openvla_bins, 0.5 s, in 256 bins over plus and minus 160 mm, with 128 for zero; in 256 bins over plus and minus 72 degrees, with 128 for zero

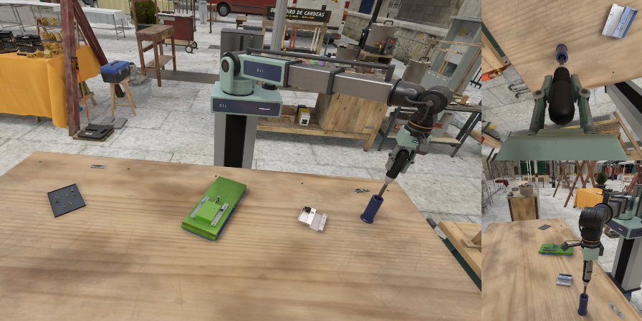R 512 20 798, -9 81 57, -95 -24 19, 32. Base. Camera 686, 8 -82 -57

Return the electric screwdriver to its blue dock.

124 171 157 128 128 128 58 128 128 128
